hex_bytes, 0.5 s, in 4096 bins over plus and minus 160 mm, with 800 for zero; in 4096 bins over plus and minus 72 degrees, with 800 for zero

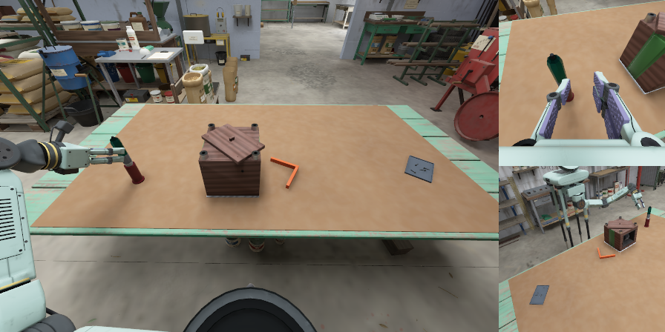R -434 375 460, 26 58 77, 95 0 -32, 40. Base. Head 0 43. Camera 582, 0 68 73, 100 0 0

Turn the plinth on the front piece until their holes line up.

A7FD2A75476E64E891D06800800800800800
